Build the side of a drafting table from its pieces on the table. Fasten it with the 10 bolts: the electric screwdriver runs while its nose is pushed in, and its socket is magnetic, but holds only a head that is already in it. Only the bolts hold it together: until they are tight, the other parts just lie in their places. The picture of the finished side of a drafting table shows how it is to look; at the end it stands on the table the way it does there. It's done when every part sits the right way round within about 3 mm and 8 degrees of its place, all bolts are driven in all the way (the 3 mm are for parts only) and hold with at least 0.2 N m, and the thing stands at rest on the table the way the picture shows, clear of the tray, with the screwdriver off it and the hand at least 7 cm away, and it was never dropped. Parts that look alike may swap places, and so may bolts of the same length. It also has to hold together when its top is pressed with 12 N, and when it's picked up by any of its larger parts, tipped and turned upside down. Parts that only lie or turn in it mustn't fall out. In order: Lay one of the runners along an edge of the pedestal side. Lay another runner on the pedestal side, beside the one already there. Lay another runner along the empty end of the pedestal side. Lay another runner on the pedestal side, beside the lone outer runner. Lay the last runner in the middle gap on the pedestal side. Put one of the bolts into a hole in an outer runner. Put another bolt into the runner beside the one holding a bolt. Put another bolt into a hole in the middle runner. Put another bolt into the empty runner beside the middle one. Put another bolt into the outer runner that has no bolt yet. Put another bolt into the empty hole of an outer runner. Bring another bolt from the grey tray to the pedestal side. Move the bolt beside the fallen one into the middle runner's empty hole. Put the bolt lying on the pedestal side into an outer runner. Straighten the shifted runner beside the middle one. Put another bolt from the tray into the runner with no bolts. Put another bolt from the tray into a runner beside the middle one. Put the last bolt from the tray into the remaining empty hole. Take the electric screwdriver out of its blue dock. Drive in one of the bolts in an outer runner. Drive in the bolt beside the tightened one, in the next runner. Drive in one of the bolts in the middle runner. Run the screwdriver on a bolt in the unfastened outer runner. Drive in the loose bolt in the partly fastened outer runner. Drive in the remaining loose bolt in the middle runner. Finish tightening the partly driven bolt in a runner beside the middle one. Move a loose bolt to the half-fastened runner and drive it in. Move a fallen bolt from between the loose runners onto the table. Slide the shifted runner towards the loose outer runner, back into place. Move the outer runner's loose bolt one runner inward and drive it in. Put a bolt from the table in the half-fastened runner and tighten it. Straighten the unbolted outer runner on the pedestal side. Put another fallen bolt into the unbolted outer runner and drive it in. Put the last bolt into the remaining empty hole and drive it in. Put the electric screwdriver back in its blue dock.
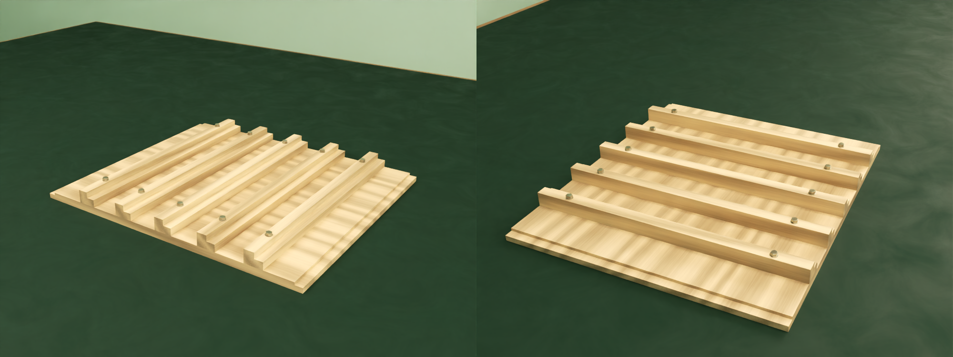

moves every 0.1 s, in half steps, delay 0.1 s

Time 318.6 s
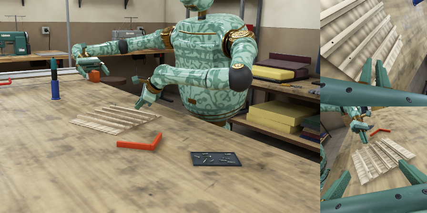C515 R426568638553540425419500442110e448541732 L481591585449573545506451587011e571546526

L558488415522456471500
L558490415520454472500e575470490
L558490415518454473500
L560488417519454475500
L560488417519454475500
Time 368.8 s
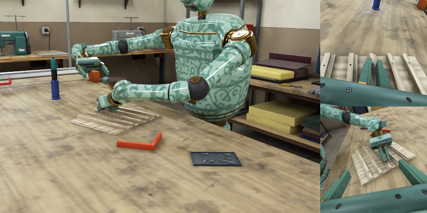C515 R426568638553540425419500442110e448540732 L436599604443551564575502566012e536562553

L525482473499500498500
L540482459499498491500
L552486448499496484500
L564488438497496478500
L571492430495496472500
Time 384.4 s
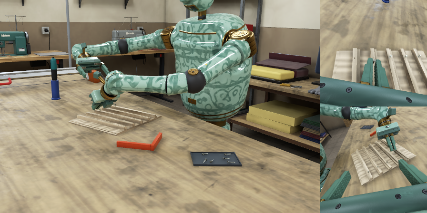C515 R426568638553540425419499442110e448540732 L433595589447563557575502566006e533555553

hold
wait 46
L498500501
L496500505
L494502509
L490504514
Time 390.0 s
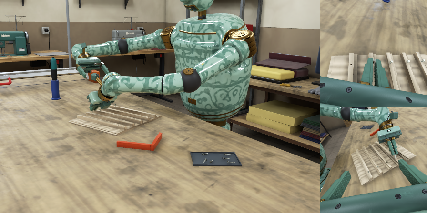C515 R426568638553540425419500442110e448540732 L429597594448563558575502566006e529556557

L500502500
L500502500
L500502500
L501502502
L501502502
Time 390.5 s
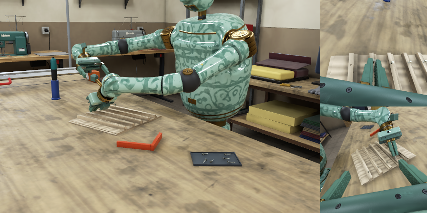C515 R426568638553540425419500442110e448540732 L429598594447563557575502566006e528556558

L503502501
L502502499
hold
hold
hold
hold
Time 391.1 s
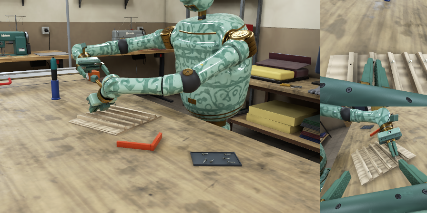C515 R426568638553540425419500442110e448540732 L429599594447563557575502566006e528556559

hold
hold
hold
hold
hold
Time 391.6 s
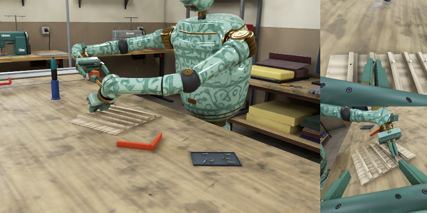C515 R426568638553540425419500442110e448540732 L429599594447563557575502566006e528556559

hold
hold
hold
hold
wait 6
L501500502
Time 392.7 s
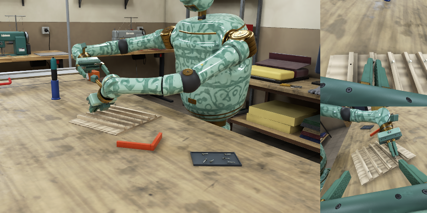C515 R426568638553540425419500442110e448540732 L429599594447563557575502566006e528556559

hold
hold
L500500500
L500502500500502500508
hold
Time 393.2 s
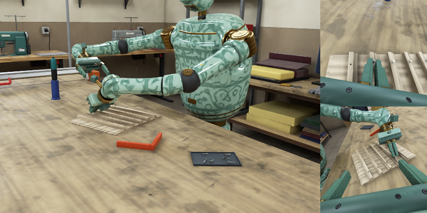C515 R426568638553540425419500442110e448540732 L429599594447563557575502566006e528556559

L501500502500500500514
L501500502500500500505
L502500499
hold
L503496498
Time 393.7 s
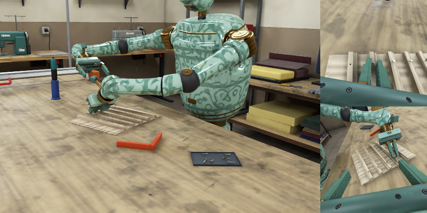C515 R426568638553540425419500442110e448540732 L429600594448563558575502566012e528556559

L508492494
L515486487
L522480478500498500500
L534478468499498496500
L548480456499496488500
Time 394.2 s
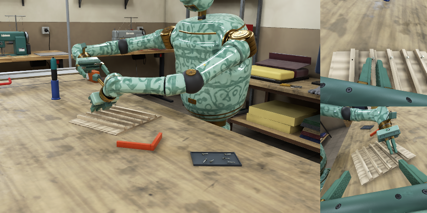C515 R426568638553540425419500442110e448540732 L432597590448563557575502566012e531556555

L562486446498494482500
L575492440496494476500
L583494437497494473500
L585492433497492473500
L587492432497492473500
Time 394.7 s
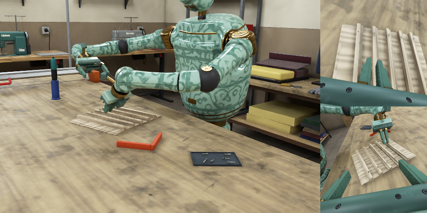C515 R426568638553539425419500442110e448540732 L450594575457573552570491571012e543551540

L588490434496492476500
L588492434496492476500
L587490432495492475500
L587490432495492475500
L585488433494490477500
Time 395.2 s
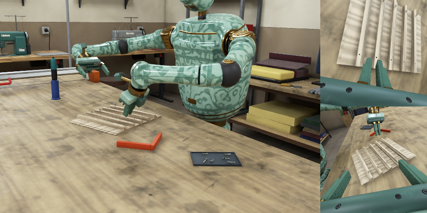C515 R426568638553539425419500442110e448540732 L473591557469583546561480577012e559543529

L585488433494490477500
L585488433494490477500
L585488433493492478500
L586490435492492477500
L585488433492490477500
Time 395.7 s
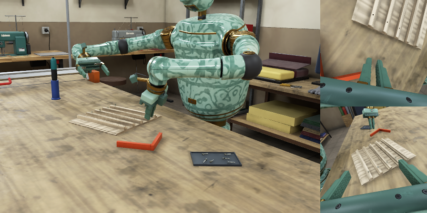C515 R426568638553539425419500442110e448540732 L495588540482591538549475583012e574536523

L585488433492488477500
L585490433492488477500
L585490433492490477500
L584490431492490477500
L582490433489488476500
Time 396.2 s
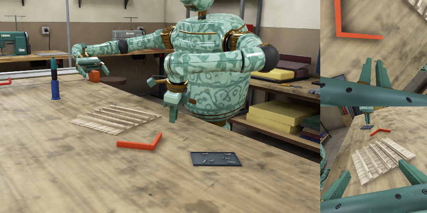C515 R426568638553540425419500442110e448540732 L517585522497595530535473590012e587529521

L584492434486486476500
L585494436486486476500
L586498435485486474500
L585502433483484471500
L582508435479480468500
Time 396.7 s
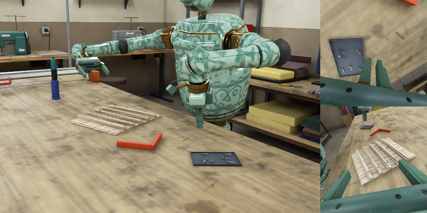C515 R426568638553540425419499442110e448540732 L539583505514597519518479596012e596524522

L579516438475478466500
L566526448474480465500
L548534463476482468500
L530534477482486476500
L515526490489492488500
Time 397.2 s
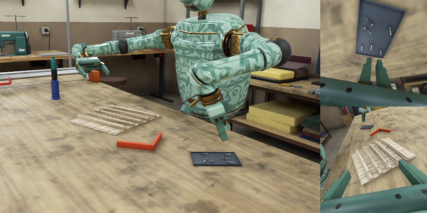C515 R426568638553540425419500442110e448540732 L555589493539592504496497600012e596524522

L505514497495498496500
L502506499
hold
hold
hold
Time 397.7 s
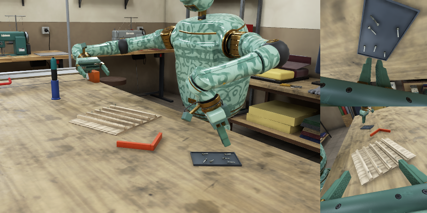C515 R426568638553540425419499442110e448540732 L556592492542591502494500600012e595525521

hold
hold
hold
hold
hold
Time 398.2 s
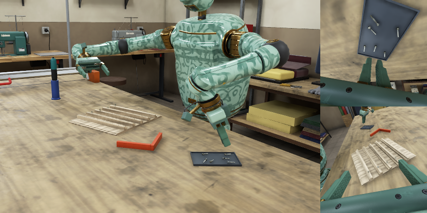C515 R426568638553540425419500442110e448540732 L556592492542591502494500600012e595525521

hold
hold
hold
hold
hold
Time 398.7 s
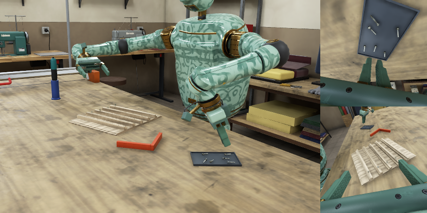C515 R426568638553540425419500442110e448540732 L556592492542591502494500600012e595525521

hold
hold
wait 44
L500506500
L500516500
L500528500
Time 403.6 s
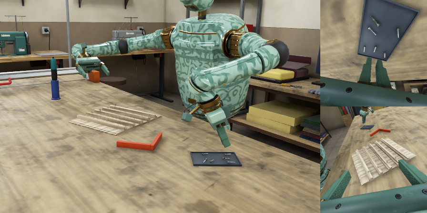C515 R426568638553540425419499442110e448540732 L556593492542591502494500600012e594526521

L499538503
L499538503
L500532500
L500524500
L501516502
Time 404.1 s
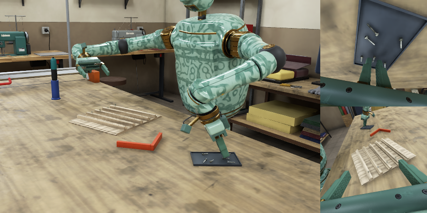C515 R426568638553540425419500442110e448540732 L555602492542591502494500600012e592530521

L501510502
L500504500
hold
hold
L502502499500500500489
hold
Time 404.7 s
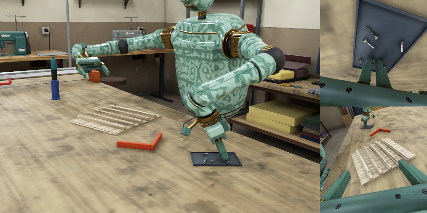C515 R426568638553540425419499442110e448540732 L555604492542591502494501600012e592531522

hold
L501502502
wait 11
L501500502
L501494502
L501486502
L498470501501500502500
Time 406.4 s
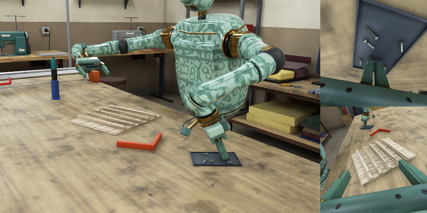C515 R426568638553540425419500442110e448540732 L555604492542591502494501600006e592531522

L495456503502502503500
L485446513506504513500
L470444523512508521500
L451450535516510528500
L434458545518512531500
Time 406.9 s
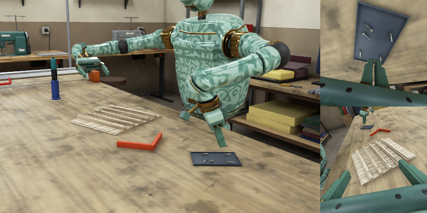C515 R426568638553540425419499442110e448540732 L552593494534594505498496600006e596526522

L421468555517512532500
L415474560516510530500
L411480562513510527500
L411482562511508527500
L411484562510508525500
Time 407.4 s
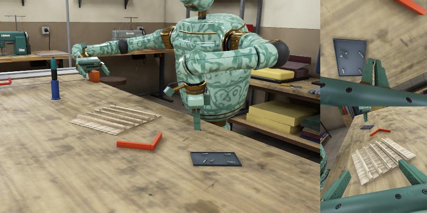C515 R426568638553540425419500442110e448540732 L532585508509598516511483598006e594526521

L413486564508508523500
L413490564507508522500
L411492562507506522500e457508500
L413494564509506520500
L410494563507506522500
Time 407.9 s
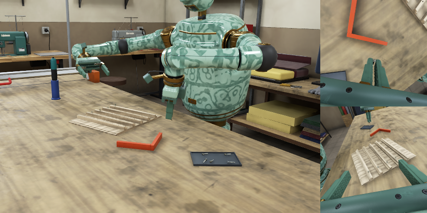C515 R426568638553540425419500442110e448541732 L509582524491597523522479595006e584528521

L410496563507506522500
L408496564506506523500
L410498563506506523500
L411498562506506523500
L411500562506506523500
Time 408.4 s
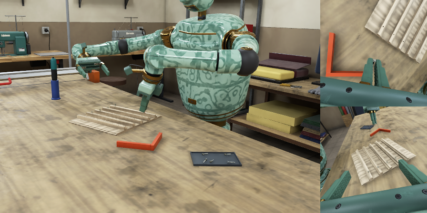C515 R426568638553540425419499442110e448541732 L485581540475592530532478592006e570533523

L411502562506506523500
L413504564504506524500
L413504564504506524500
L411504562505504525500
L411504562505506525500
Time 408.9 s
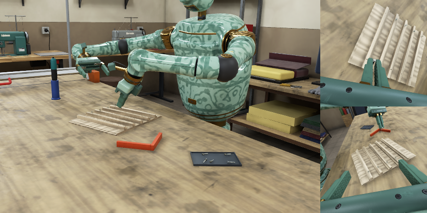C515 R426568638553540425419500442110e448541732 L462581557460584536541481589006e555539530

L411508562505506528500
L413514561504506531500
L416522559503506537500
L423526554503506541500
L436532545505506540500
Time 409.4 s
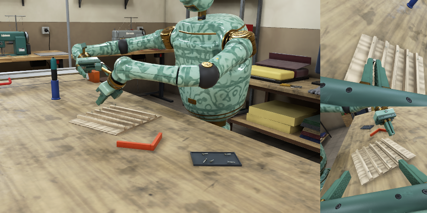C515 R426568638553540425419500442110e448541732 L439584572442570543551490585006e541549541

L454538531503504534500
L472538519502502525500
L487536509501500516500
L496526505
L499516503499500503500
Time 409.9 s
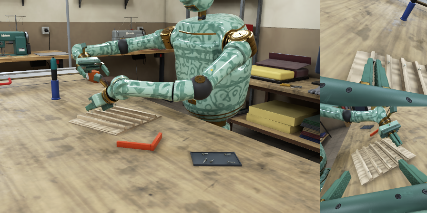C515 R426568638553540425419500442110e448541732 L428594580428551547555501583006e538562550

L501506502
hold
hold
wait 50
L500500500
L497500502
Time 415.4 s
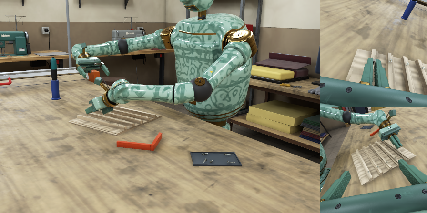C515 R426568638553540425419500442110e448541732 L428596580428551547555502583006e539563551

L493502507
L488502511
L482504512
L480504513
L480504513
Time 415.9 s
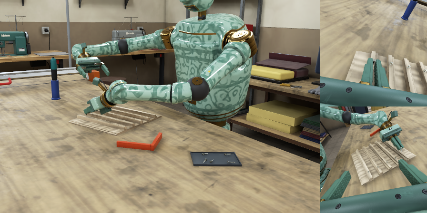C515 R426568638553540425419500442110e448541732 L425597582428551547555502583006e536563554

L485502510
L490502507
L497502502
L500502500
L501504502
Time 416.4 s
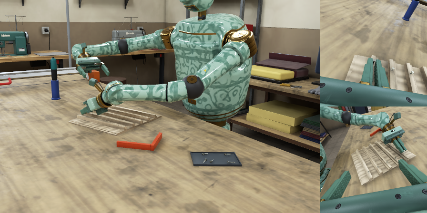C515 R426568638553540425419500442110e448541732 L422598584428551547555502583006e532562558

L501504502
L500504500
hold
hold
L502500499
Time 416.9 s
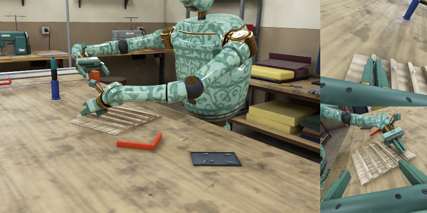C515 R426568638553540425419500442110e448541732 L422599584428551547555502583006e532562559

hold
hold
L501500502
hold
hold
hold
